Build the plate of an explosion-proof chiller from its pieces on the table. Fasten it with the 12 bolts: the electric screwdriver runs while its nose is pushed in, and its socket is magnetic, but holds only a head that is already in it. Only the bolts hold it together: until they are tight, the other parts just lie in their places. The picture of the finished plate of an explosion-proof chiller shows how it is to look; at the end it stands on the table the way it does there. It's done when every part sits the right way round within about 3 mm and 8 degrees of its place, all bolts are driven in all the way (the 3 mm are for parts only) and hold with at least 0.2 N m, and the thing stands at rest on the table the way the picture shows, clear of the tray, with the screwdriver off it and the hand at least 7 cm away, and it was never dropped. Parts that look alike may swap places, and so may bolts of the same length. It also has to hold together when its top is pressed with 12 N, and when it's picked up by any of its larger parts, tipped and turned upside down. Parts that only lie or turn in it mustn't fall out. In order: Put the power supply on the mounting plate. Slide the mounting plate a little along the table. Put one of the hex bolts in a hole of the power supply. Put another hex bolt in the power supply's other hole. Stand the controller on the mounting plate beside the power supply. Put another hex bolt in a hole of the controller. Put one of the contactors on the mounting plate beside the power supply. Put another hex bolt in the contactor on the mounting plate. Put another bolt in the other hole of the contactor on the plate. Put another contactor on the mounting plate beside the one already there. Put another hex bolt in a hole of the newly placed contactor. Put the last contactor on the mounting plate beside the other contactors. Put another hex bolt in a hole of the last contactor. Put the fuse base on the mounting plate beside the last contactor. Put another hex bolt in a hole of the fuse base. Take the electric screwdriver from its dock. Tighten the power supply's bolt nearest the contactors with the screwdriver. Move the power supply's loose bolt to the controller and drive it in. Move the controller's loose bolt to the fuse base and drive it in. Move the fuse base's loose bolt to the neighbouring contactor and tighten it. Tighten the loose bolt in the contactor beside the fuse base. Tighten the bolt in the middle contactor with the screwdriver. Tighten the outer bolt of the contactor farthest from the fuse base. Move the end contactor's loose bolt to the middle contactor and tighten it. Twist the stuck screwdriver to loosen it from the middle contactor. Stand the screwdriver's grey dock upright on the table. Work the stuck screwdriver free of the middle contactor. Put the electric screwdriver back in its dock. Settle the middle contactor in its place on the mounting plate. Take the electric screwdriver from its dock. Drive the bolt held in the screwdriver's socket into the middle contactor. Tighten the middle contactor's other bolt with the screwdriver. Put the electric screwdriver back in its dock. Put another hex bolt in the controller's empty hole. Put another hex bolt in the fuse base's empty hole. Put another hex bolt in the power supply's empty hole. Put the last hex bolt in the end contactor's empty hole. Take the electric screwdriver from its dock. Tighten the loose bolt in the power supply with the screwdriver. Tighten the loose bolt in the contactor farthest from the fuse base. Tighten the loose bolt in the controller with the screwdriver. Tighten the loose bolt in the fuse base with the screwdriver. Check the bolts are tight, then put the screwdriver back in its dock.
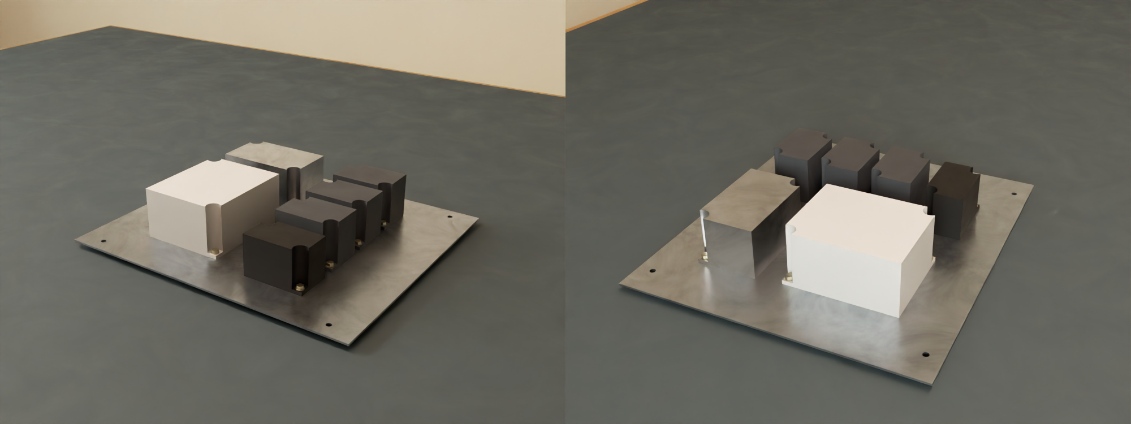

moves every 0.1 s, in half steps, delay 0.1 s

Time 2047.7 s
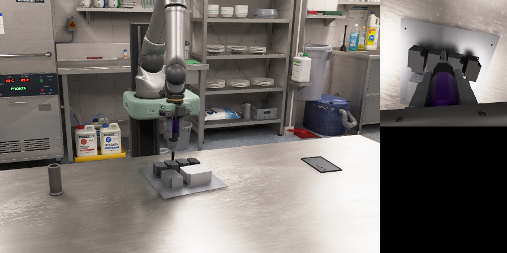C517 R489618596499600491576506565031e483479641

R500500500499502498500
R500500500499510498500
R500500500497522497500
R500502500497538497500
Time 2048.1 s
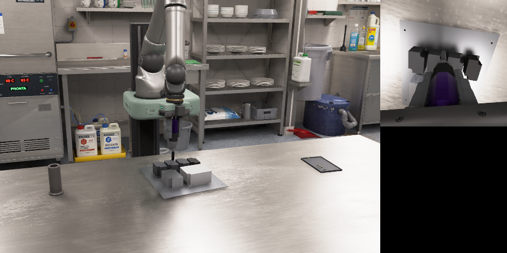C517 R488618596499600491580506560031e483479641

R502504499499550496500
R500504500499552496500
R500504500499550496500
R500504500497542497500
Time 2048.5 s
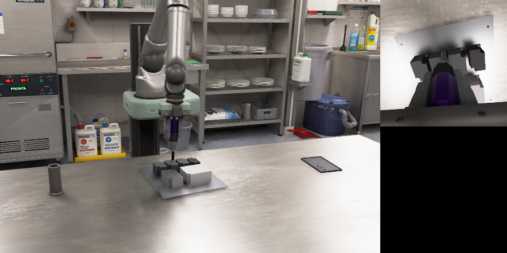C517 R488618595499600490596504527031e486480642

R500504500497534497500
R500506500499528498500
R500506497500526497500
R500506497499524498500
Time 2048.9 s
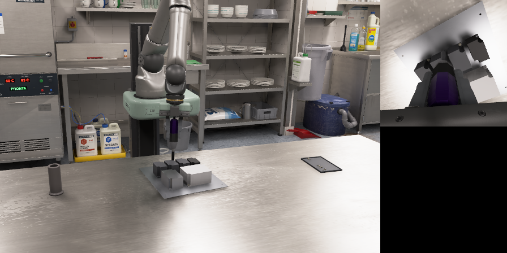C517 R488618595498599490600502502031e489480643

R500506500499524498500
R500506500497524497500
R500506500497524497500e513506500
R500506500499524498500
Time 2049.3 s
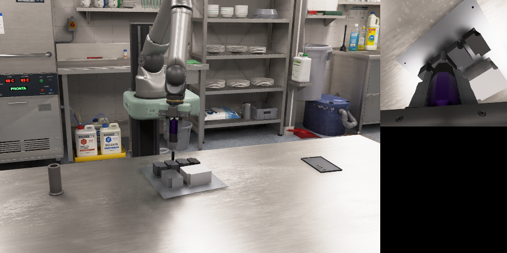C517 R488618594498599490599501483031e490481643

R502506499499524498500
R500506500499520498500
R500506500499512498500
hold
